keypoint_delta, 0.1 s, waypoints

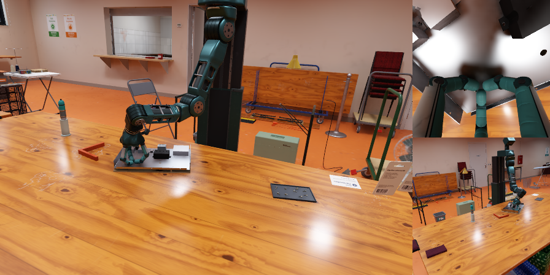R -285 483 983, 0 100 0, 54 0 -84, 9, tips 0 -13 135, 11 6 135, -11 6 135. Base. Camera 494, 2 34 94, 100 -5 0

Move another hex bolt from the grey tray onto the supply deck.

R499501500493500513510500488t500493502i506503502m494504502 B500500500
